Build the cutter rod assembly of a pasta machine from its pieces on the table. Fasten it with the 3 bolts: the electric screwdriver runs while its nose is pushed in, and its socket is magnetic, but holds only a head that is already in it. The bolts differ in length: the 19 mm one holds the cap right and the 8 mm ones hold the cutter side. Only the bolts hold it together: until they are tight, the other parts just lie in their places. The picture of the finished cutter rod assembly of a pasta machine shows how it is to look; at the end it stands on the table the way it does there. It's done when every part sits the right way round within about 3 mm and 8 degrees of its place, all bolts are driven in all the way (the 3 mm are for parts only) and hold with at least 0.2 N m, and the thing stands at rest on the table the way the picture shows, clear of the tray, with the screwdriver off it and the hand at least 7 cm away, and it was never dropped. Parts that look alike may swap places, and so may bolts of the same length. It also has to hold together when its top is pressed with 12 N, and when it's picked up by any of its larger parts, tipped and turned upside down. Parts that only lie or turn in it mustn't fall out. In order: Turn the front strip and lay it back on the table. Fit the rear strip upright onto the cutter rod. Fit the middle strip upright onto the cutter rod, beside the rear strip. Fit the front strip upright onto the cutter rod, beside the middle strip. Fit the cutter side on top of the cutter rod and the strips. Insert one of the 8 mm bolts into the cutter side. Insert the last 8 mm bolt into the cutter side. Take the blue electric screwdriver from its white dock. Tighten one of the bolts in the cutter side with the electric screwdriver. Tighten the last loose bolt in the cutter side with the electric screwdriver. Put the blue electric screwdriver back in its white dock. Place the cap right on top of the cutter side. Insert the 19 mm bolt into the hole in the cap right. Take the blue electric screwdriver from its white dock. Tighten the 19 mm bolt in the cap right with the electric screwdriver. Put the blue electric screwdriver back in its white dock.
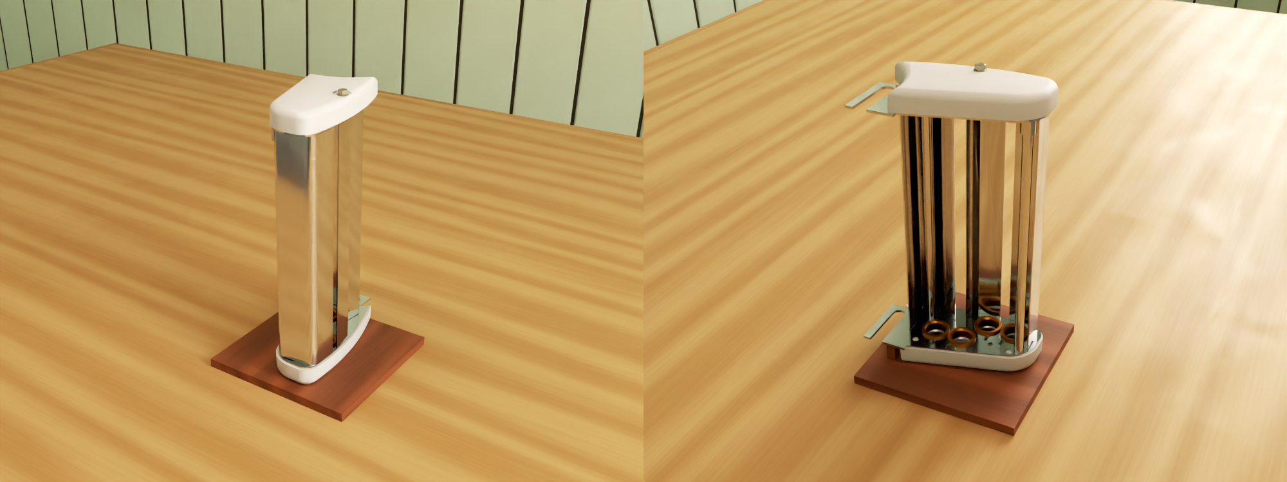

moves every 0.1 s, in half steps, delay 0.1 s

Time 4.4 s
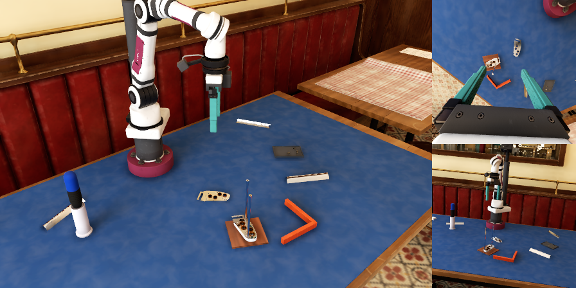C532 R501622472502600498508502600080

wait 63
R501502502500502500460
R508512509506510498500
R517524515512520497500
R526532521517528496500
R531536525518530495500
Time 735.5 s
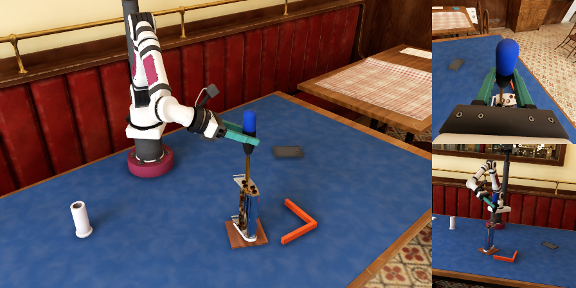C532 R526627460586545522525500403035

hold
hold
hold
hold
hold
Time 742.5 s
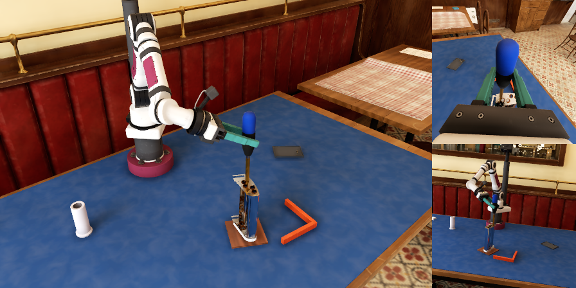C532 R526628460587545522525499403035

hold
hold
R501502502
hold
hold
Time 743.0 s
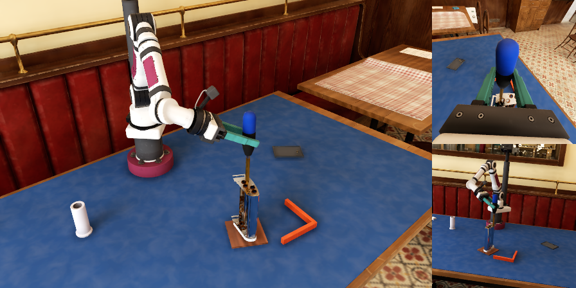C532 R526628460586545522525499403035

R498502501
hold
hold
R500502500
hold
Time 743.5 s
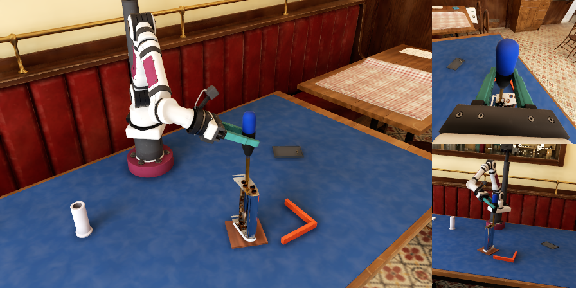C532 R526628460587545522525499403035

hold
hold
hold
hold
hold
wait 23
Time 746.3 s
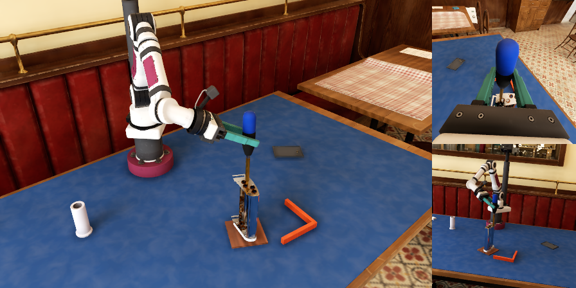C532 R526628460586545522525500403035

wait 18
R500500500
hold
R500500500
R498500501
hold
hold
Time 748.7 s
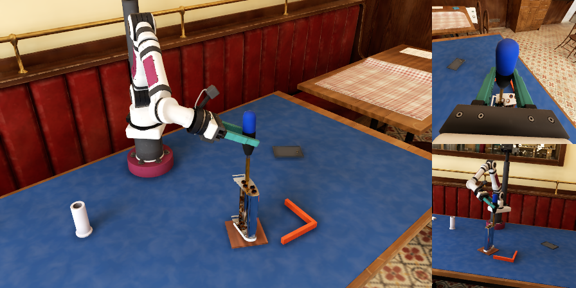C532 R526627460587545522525499403035

hold
hold
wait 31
R501502502
R500502500
R494502499502500496500
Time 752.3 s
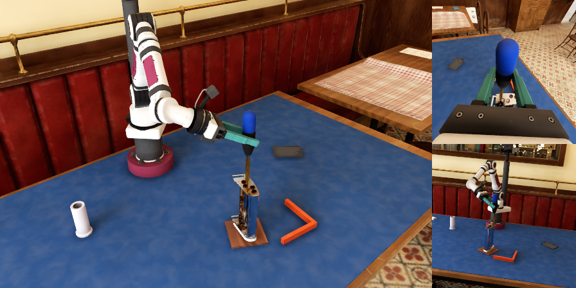C532 R526627460586545522525499403035

R488502496505500489500
R483500497504500488500
R483500497504500488500
R483502497505500485500
R482502495505500485500
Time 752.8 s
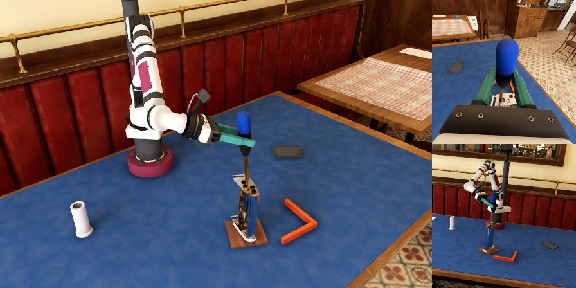C532 R523627460590537522524499403035

R481502496505500485500
R481502496505500485500
R482504495505500485500
R485504495504498488500
R485504495504500488500
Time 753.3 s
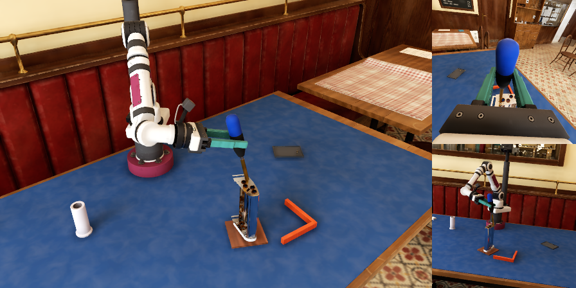C532 R519627459595523523524499403035

R486504497502500489500
R492500498503500493500
R498494501
R504488502499500506500
R508482502498500508500
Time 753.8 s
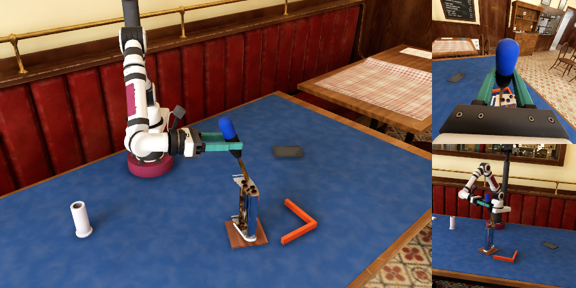C532 R517627458596515524524499403035

R511480502498500508500
R511482502498500508500
hold
hold
hold
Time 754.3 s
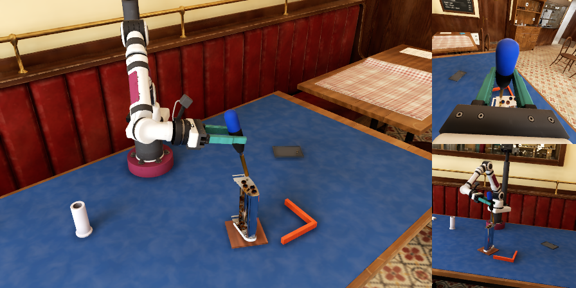C532 R519624459595522524524500403035

hold
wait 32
R506496491498500504500
R516494477498500511500
R522492469498500516500
R523492466497502517500
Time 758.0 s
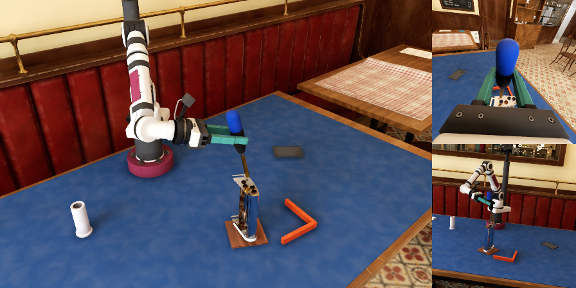C532 R520623456594526524525500403035

R525490465494502516500
R525490465494502516500
R523490466495502515500
R521490467495502515500
R515492476496502512500
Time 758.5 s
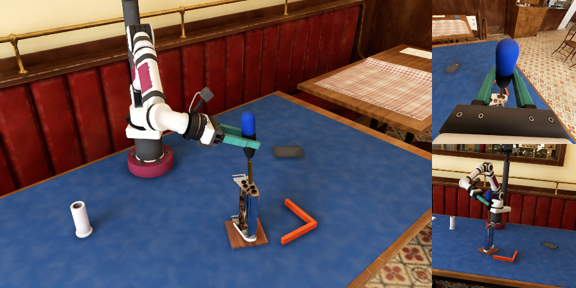C532 R526621448589541523525500403035

hold
R501498497
R499498498
hold
hold
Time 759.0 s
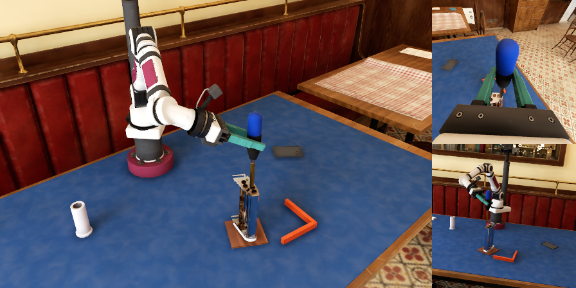C532 R528620444586546521524500403035

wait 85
R500500500
R497510499
R493522497
R493522497
R497516499
R498508501
hold
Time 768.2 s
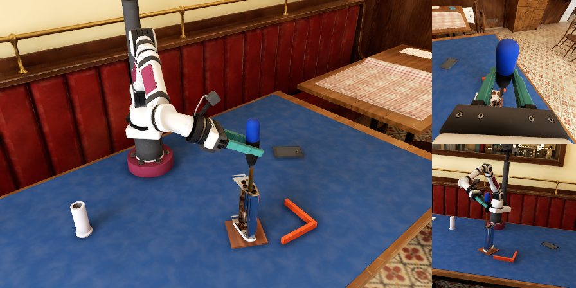C532 R527624444587545521524500403035

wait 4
R500500500
hold
hold
R500500500
hold
hold
R500500500
hold
hold
hold
R500500500
hold
R498502501
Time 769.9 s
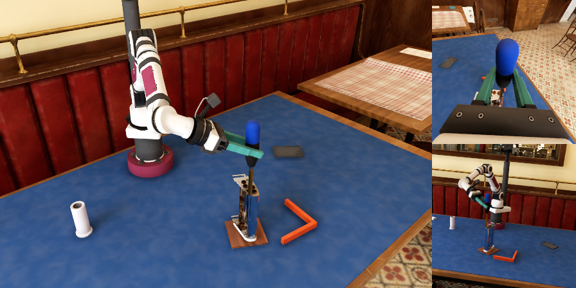C532 R527626444586546521524500403035

hold
R500500500
hold
hold
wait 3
R500500500
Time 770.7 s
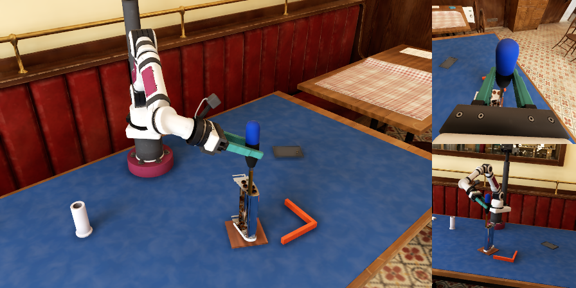C532 R527626444586546521524500403035

R500502500
hold
R500504500
R500502500
hold
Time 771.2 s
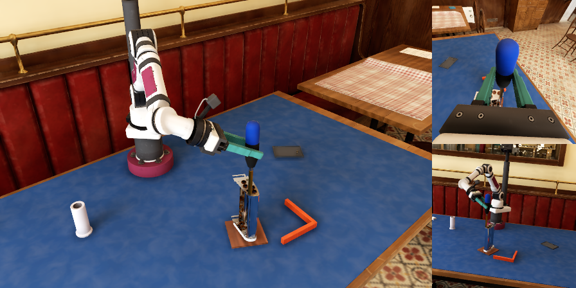C532 R527626444586546521524500403035

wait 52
R500500500
hold
hold
hold
hold
hold
hold
hold
hold
R498500501
R497500499
hold
hold
hold
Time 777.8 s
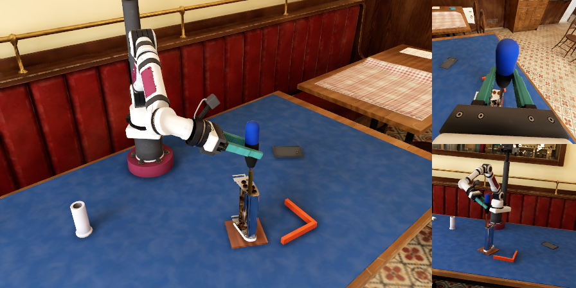C532 R527626444587545521524500403035

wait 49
R498502501
R498506501
R500508500
R500508500
R500508500
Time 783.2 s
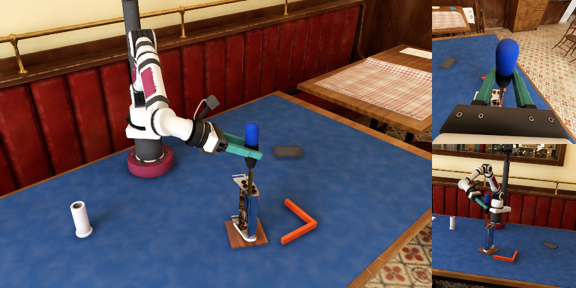C532 R527627444587545521524499403035

hold
R500506500
R500508500
hold
R500508500
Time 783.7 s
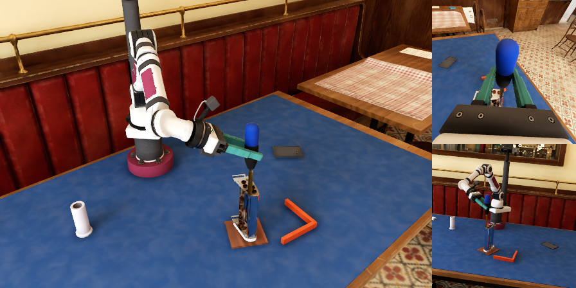C532 R527627444587545521524499403035

hold
R500508500
R500508500
hold
R500508500
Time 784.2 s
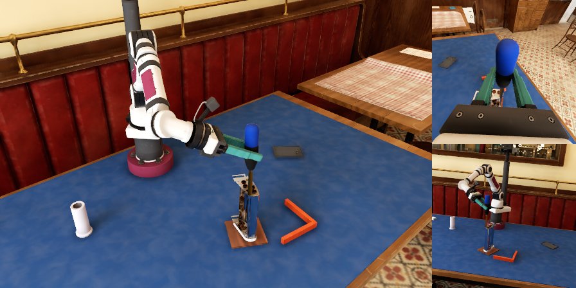C532 R527628444587545521524499403035

R500510500
hold
hold
hold
R500510500
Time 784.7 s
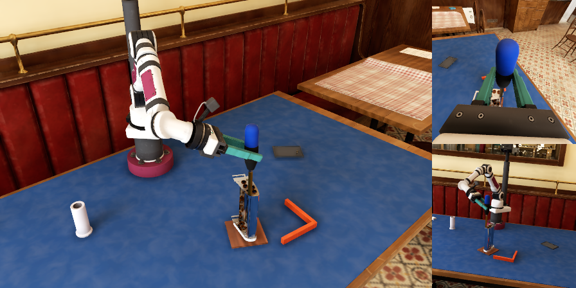C532 R527628444587545521524499403035

hold
R500510500
hold
hold
hold
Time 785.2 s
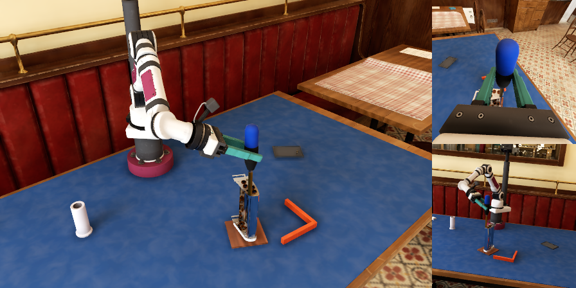C532 R527628444587545521524499403035

hold
hold
R500510500
hold
hold
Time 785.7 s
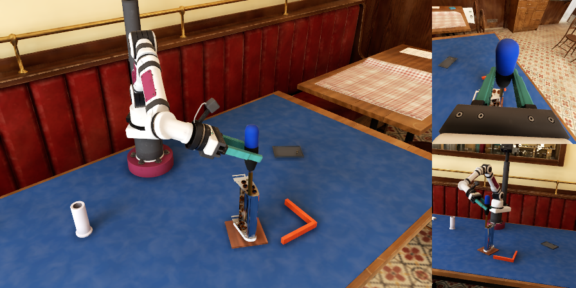C532 R527628444587545521524499403035

hold
hold
hold
hold
hold
R501508502
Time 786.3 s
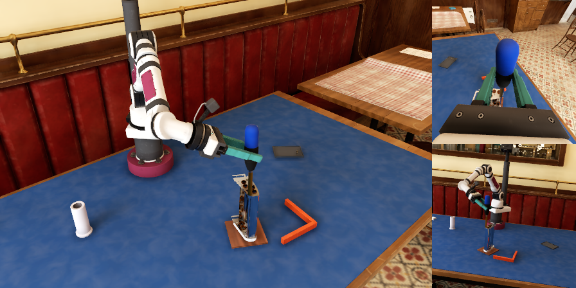C532 R527628444587545521524499403035

R501502502
R501498502
R494496499502500499500
R489500498504500492500
R483502497504500488500
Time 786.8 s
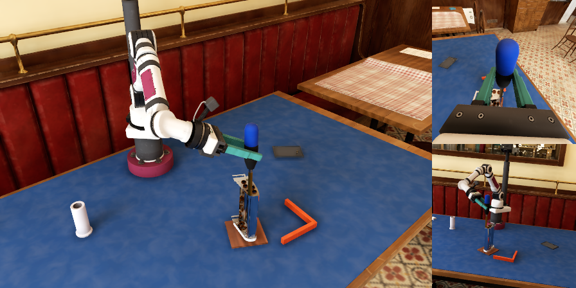C532 R526627444588543521524499403035

R483500497504500488500
R483502497504498488500
R482502495505498485500
R481504496505500485500
R481504496505500485500
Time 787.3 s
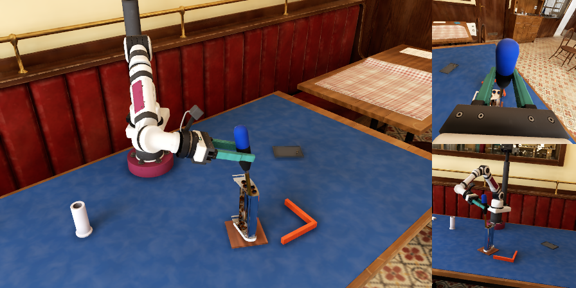C532 R522627443592530523524499403035

R482504495505500485500
R483504497504500488500
R485504495504500488500
R486504497503498491500
R492500498501498494500
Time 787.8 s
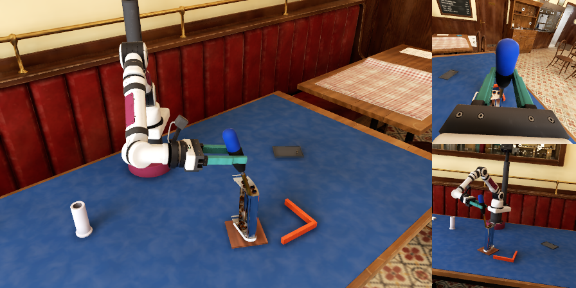C532 R518627442596517523524499403035

R497496499500500500500
R506490501501500504500
R508484502498500508500
R511478502498500508500
R508480502497500507500
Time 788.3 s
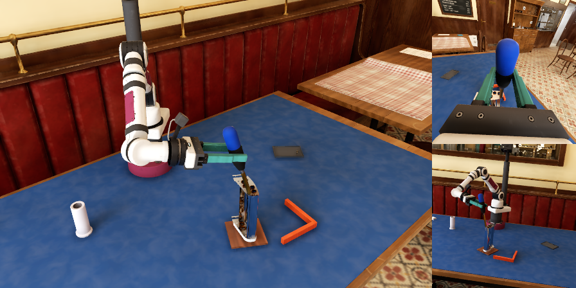C532 R518626442595520524524499403035

hold
R501496502
hold
R500498500
hold
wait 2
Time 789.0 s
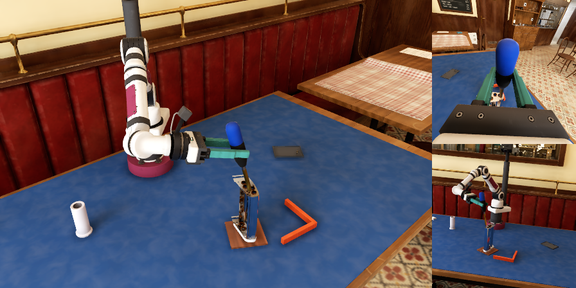C532 R519624442595522524524499403035

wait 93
R492494498501502502500
R480488499
R451492499501504504500
R424502497502508506500
R403508499502510506500
R397510503502510506500
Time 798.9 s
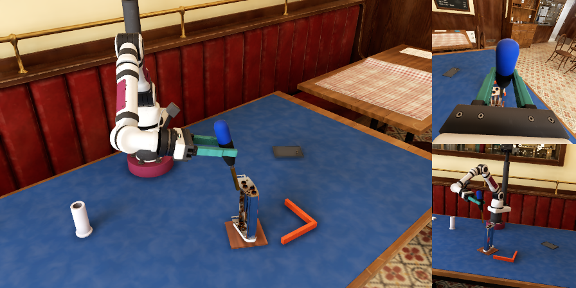C532 R510623442595525520520500402035

R392510506500512507500
R391512509500512507500
R392514514500512507500
R390514515500510507500
R392514514500510507500
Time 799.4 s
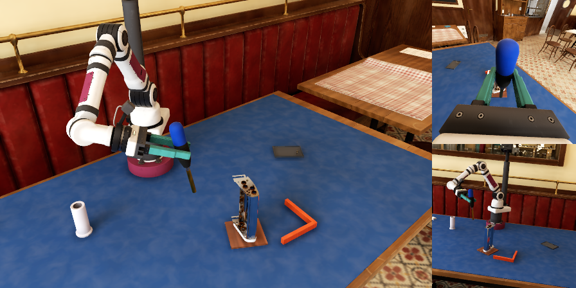C532 R482626444595530509509501400035

R392514514500512507500
R391516512501512509500
R388516509501512509500
R392516506500512507500
R395518507502512506500
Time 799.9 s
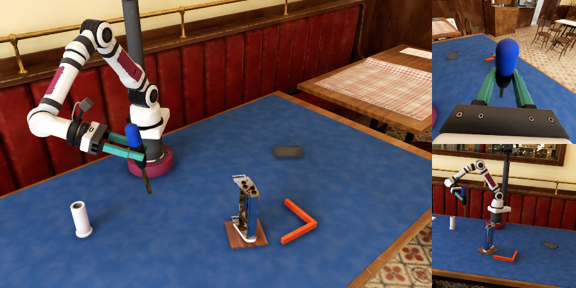C532 R454630447593536498497502400035

R393518508503512508500
R388516509501514509500
R387516510500516507500
R387518514500516507500
R397516515500514507500
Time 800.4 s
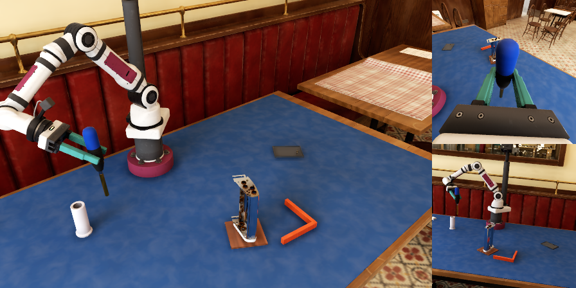C532 R425634449590541487485502401035

R412514512498514508500
R441516508499510506500
R469520504499506503500
R488516500
R496508501
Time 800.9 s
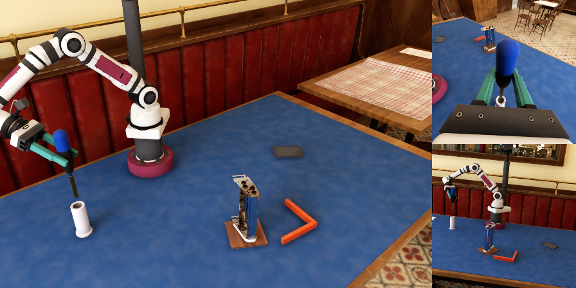C532 R407638452586546478475500403035

hold
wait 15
R500500500
R502510499
R502520499
R500524500
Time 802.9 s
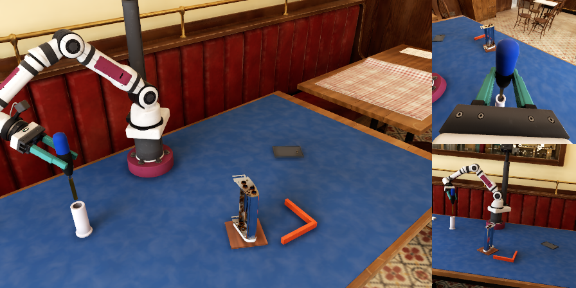C532 R406640452586546478475500403035

R500526500
R500540500
R500554500
R498562501
R498562501
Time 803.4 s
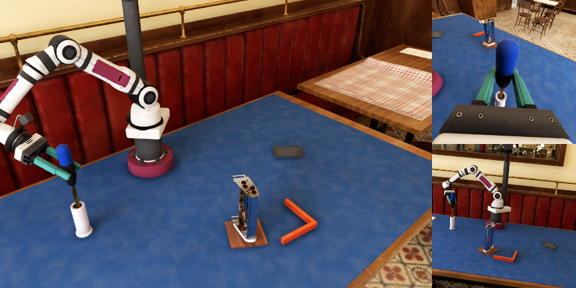C532 R406650452586545478475500403035

R500562500499500503500
R500560500
R499546498
R498530501
R500520500
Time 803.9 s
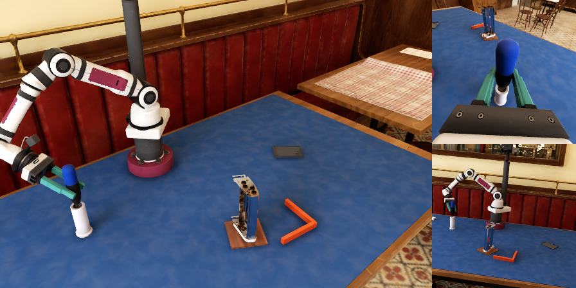C532 R406665452586546478475500403035

R500516500
R500510500
hold
hold
hold
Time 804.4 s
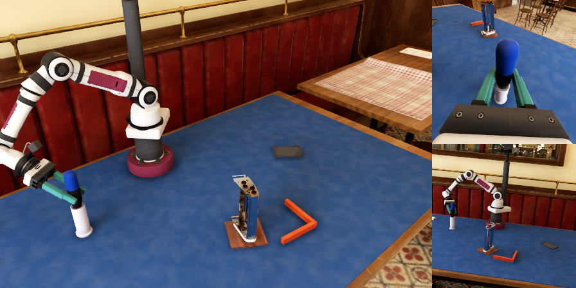C532 R406669452586546478475500403035

hold
hold
R500500500
hold
R500502500
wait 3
R500500500
R500502500
hold
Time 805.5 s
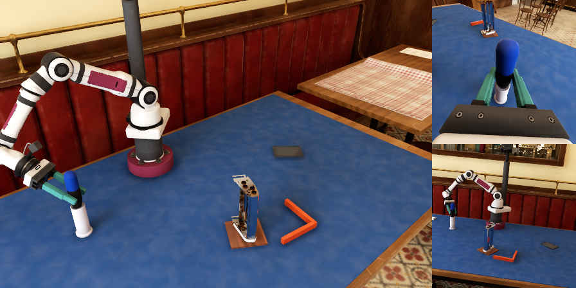C532 R406670452586546478475500403035

hold
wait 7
R500502500500500500521
hold
hold
hold
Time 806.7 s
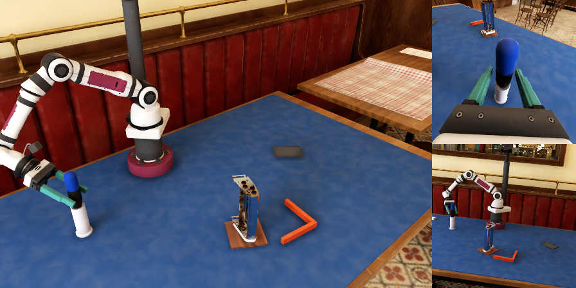C532 R406670452586546478475500403056

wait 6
R489494502
R473486506
R461480509
R459480510
R460480512
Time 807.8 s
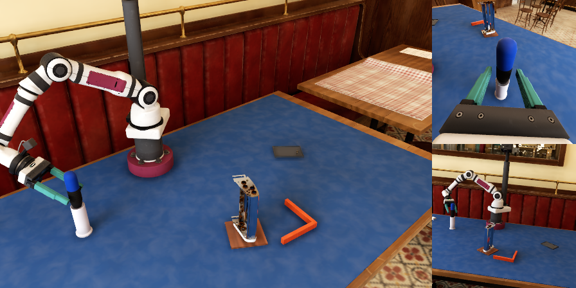C532 R402668453586547478475500403056

R460480512
R469484508
R485492503
hold
hold
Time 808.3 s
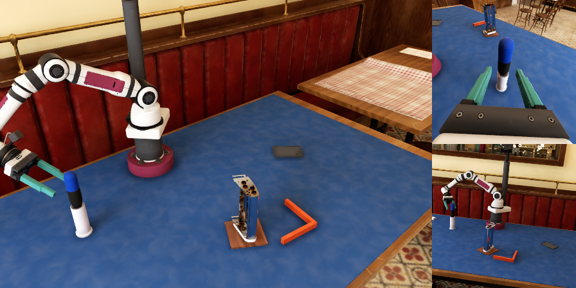C532 R393663456586547478475500403056

hold
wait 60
R488500503499500503500
R474500505500498507503
R462510504500494519500
R456522498500490529500
